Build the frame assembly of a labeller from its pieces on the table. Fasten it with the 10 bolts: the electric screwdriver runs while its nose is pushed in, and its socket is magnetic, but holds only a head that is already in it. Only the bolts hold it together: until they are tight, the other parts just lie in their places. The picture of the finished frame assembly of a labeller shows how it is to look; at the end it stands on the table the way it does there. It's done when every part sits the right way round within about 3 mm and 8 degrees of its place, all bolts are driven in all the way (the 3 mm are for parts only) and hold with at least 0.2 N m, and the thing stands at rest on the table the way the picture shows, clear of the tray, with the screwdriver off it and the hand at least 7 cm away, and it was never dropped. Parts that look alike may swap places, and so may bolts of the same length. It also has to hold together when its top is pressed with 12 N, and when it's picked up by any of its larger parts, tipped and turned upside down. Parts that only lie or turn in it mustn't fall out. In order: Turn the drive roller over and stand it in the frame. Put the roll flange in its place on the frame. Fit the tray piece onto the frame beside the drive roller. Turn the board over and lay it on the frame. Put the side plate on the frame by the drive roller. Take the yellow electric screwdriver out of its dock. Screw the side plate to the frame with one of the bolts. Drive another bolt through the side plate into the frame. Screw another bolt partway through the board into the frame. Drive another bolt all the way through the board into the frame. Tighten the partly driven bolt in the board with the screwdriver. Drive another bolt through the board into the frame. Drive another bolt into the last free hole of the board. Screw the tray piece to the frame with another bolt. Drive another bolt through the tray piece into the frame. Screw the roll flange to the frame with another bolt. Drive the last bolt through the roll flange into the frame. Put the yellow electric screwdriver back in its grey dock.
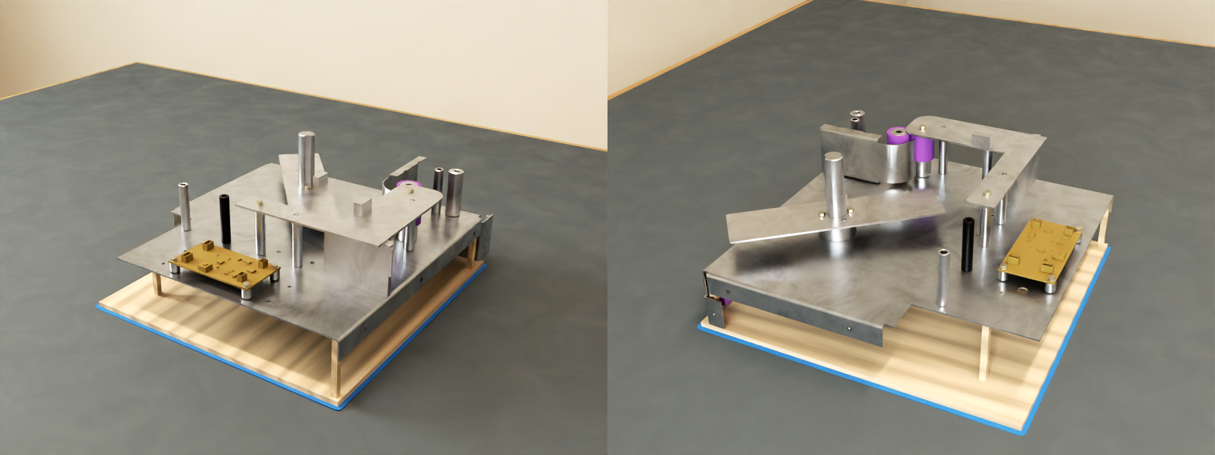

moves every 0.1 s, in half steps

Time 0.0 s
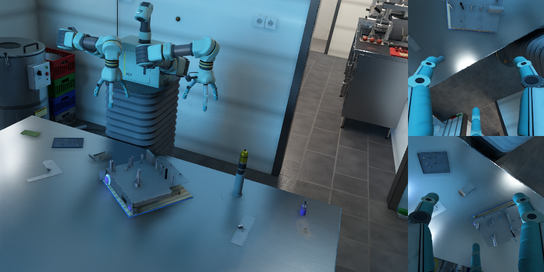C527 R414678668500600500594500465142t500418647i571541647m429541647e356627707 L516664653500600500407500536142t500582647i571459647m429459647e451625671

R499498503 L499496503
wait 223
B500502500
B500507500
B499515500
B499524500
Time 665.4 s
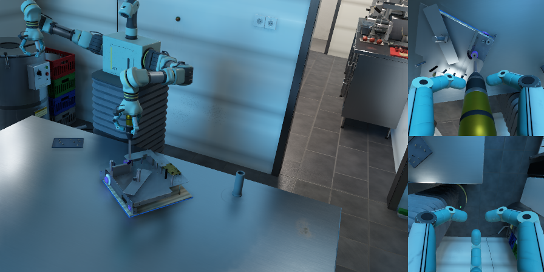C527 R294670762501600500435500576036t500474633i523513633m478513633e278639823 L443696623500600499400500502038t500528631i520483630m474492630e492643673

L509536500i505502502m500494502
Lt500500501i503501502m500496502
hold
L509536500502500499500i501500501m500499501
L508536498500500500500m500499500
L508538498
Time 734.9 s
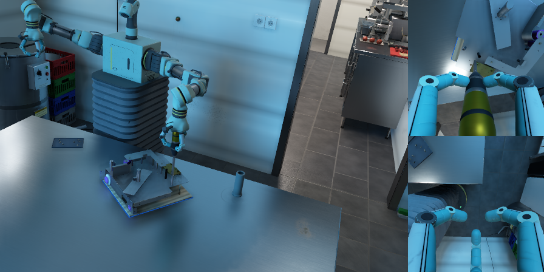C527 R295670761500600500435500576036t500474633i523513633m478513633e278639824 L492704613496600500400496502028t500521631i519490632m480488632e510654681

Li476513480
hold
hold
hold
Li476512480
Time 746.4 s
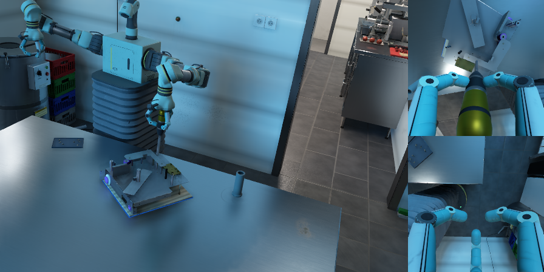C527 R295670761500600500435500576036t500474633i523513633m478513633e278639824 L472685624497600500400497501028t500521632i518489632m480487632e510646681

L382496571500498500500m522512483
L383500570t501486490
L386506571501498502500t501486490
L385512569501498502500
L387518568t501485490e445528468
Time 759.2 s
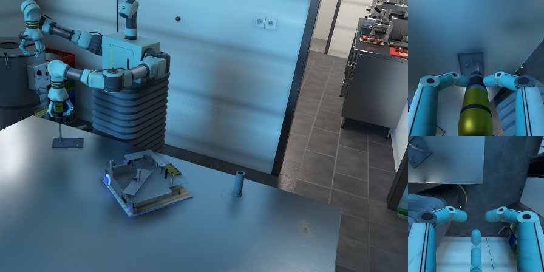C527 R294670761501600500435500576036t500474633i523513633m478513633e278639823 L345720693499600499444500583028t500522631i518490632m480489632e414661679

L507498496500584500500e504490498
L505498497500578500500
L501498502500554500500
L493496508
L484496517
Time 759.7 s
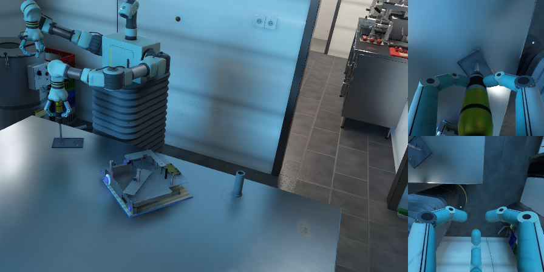C527 R294670761501600500435500576036t500474633i523513633m478513633e278640823 L345720693499600499483500598028t500522632i518490632m480489632e415659679

L477496525
L477498525
L483498520501504502500
L491498514501526502500
L499498507501550502500
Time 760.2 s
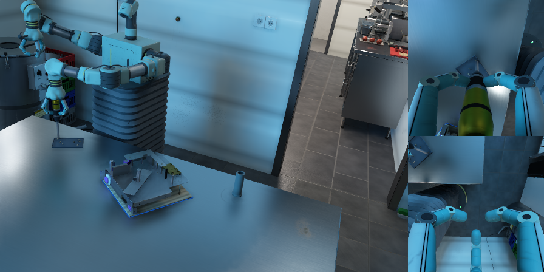C527 R294670762501600500435500576036t500474633i523513633m478513633e278640823 L340720698499600500491500600028t500522632i518490632m480489632e410659682

L502498504500566500500
L503498501500572500500
L503498501500574500500
L501498502500572500500e496496502
L499498503500564500500
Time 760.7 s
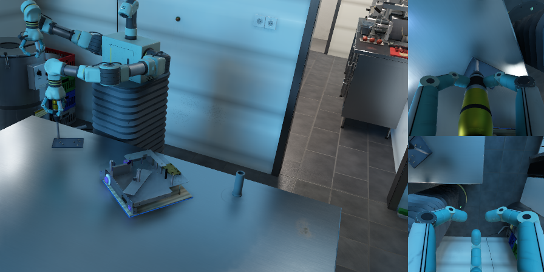C527 R294670762501600500435500576036t500474633i523513633m478513633e278639823 L340720698499600500542500591028t500522632i518490632m480489632e410656682

L494498505500554500500
L492498506500544500500
L490496507500534500500t500483488i481516482
L492498506501520502500
L492498506t500482487
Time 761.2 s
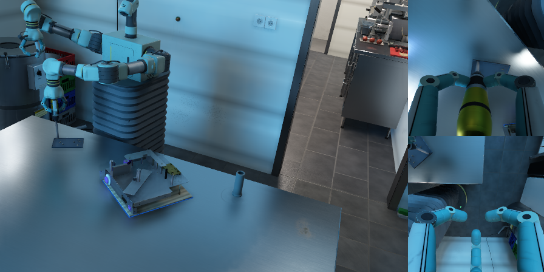C527 R294670762501600500435500576036t500474633i523513633m478513633e278639824 L338720699499600500564500577028t500523632i519491632m480489632e407654683

Lm516513488
L499496503t500483487i480515481
L503494501
L504492500t500482487
L506486499501496502500t500481486
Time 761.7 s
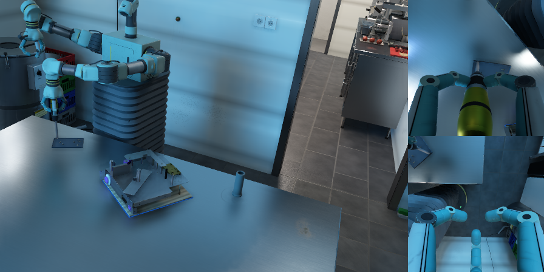C527 R294670761501600500435500576036t500474633i523513633m478513633e278639824 L337720699499600501565500576028t500523632i519491632m480490632e407654684

L508482498500488500500
L508480498500472500500
L508484498500456500500
L508488498500440500500
L508492498500432500500
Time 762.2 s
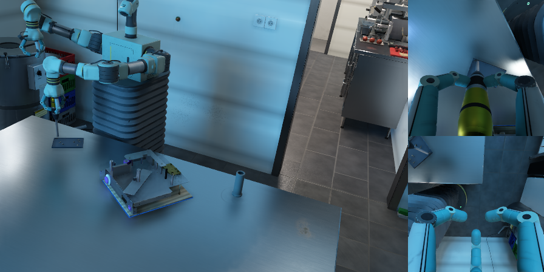C527 R294670762501600500435500576036t500474633i523513633m478513633e278639824 L338717699499600501546500589028t500523632i519491632m480490632e408654683

L506492499500426500500
L506492499500424500500e502518499
L507492501500424500500
L508492498498424501500
L508492498498424501500
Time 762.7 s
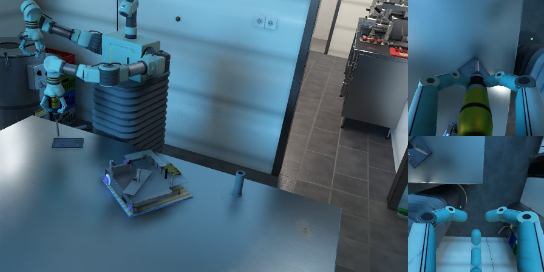C527 R294670762501600500435500576036t500474633i523513633m478513633e278639824 L339717698499600500488500599028t500523632i519491632m480490632e409656682

L508492498500424500500
L506494499500424500500
L506494499500424500500
L506494499500424500500m516513489
L509492500500424500500e500520500
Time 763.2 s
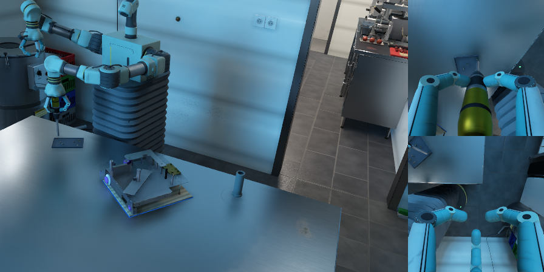C527 R294670761501600500435500576036t500474633i523513633m478513633e278639824 L340716697499600499437500578028t500523632i518491632m480490632e409658682

L511492499501424502500
L515494499501428506500
L529494496504440516500
L550500492507456530500
L575510488510474549500
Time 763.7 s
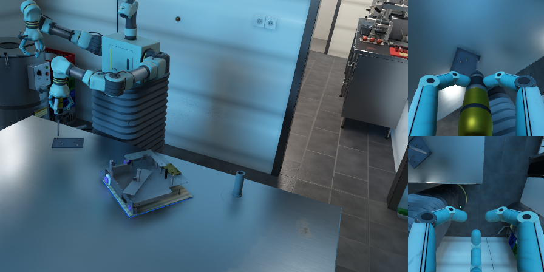C527 R294670762501600500435500576036t500474633i523513633m478513633e278640823 L345716696488599500410490543028t500523632i518491632m480490632e416665678

L593520487513488563500
L602530487513496572500e711652471
L602538487512500575500
L595550488510500576500
L589558489510500576500i480515482
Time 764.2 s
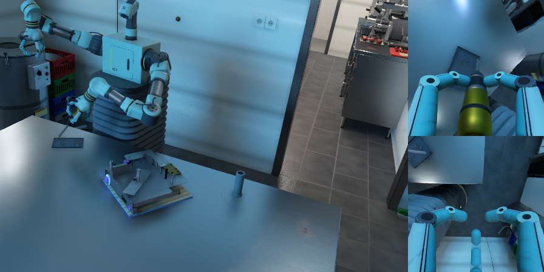C527 R295670761501600500435500576036t500474633i523513633m478513633e278640824 L363724693440580508427442537028t500522631i518491632m479490632e459695673

L582564493511500573500
L572564491510500567500
L555554494506498554500m517512488
L536540495504498538500
L517520498
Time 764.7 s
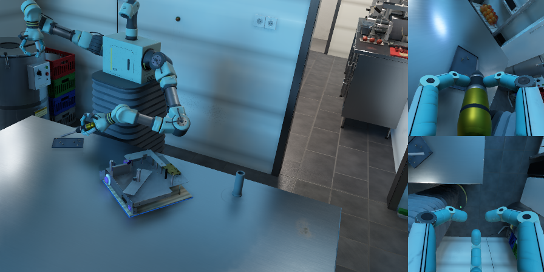C527 R295670762501600500435500576036t500474633i523513633m478513633e278640824 L375735692414549511457416532028t500522631i518491632m479490632e494716693

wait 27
Lm517512487
hold
hold
hold
hold
hold
hold
hold
hold
hold
hold
hold
hold
hold
L503496501499500503500
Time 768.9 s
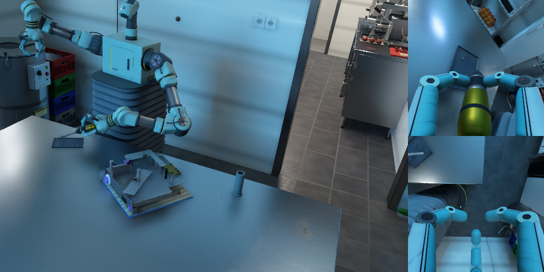C527 R294670761501600500435500576036t500474633i523513633m478513633e278640823 L375736692413547511458415532028t500522631i518491632m479490632e496717695

L501494502494502501500
L501492502487508500500
L498486501470518500500
L496480500456528498500
L494474501442536497500
